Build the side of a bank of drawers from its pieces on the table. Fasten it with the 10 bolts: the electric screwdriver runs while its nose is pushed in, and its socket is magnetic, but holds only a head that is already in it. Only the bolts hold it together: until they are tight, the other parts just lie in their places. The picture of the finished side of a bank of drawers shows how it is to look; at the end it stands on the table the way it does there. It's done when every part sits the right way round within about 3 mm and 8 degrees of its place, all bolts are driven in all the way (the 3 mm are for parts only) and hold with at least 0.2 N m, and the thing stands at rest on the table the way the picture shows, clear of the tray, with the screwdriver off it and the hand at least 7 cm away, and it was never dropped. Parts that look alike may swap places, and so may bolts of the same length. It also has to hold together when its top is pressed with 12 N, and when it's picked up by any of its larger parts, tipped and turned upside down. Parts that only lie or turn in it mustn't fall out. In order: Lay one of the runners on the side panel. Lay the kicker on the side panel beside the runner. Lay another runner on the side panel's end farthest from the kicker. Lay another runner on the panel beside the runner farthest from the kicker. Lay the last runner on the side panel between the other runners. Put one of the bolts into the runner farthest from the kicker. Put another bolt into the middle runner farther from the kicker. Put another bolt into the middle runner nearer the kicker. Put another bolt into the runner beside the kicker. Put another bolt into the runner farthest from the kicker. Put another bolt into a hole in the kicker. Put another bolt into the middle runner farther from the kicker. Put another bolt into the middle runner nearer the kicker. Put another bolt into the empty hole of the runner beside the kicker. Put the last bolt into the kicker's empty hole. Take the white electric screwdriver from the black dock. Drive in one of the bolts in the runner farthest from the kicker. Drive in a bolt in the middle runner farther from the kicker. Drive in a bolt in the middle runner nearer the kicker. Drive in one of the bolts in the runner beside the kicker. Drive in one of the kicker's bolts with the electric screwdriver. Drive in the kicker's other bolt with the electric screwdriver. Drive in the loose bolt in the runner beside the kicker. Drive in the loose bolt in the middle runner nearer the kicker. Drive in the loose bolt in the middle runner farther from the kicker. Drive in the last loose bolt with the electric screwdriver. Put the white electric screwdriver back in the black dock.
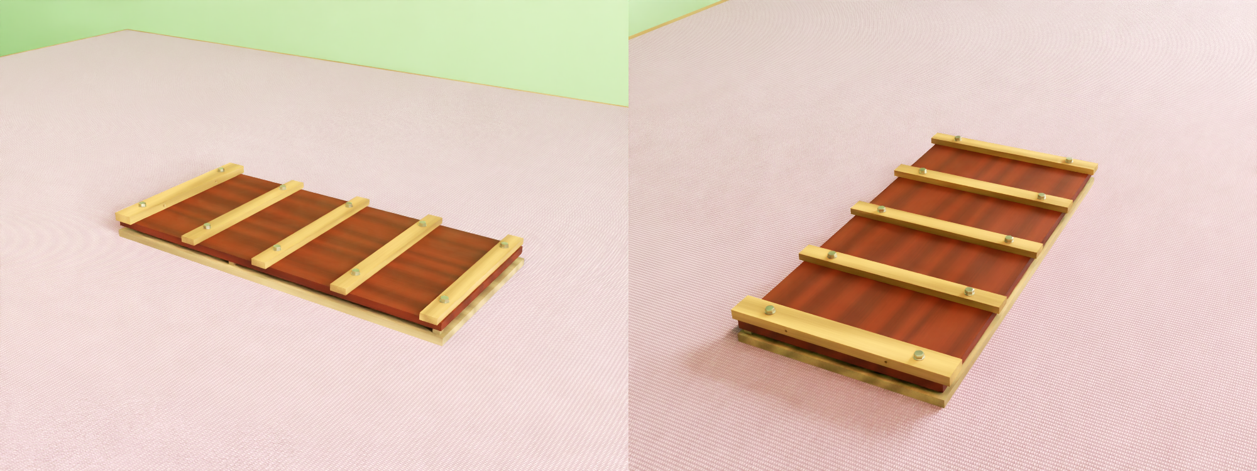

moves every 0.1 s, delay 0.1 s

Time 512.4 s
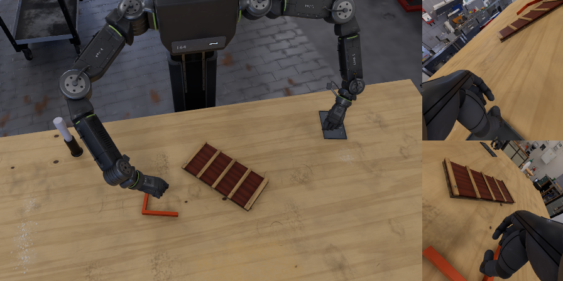C557 R449785378500600500600500506012t514522590i514556592m505536562r492534555l482533550e393704429 L619794457478598499538509592005t515473591i515448592m505464562r492466555l482467550e612697516

L525502503508494503500
L513501501
L504500500501499500500
hold
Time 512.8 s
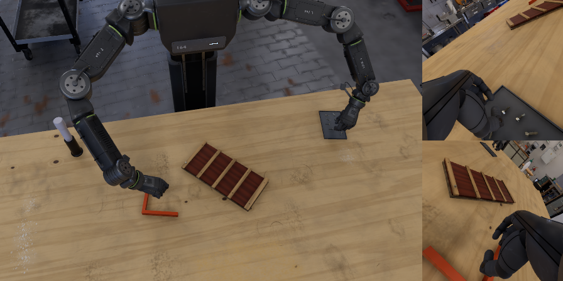C557 R449785378500600500600500506012t514522590i514556592m505536562r492534555l482533550e393704429 L630795458473596508530500595005t515473591i515448592m505464562r492466555l482467550e611702511

hold
L499499500
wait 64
L498502502
L496507503
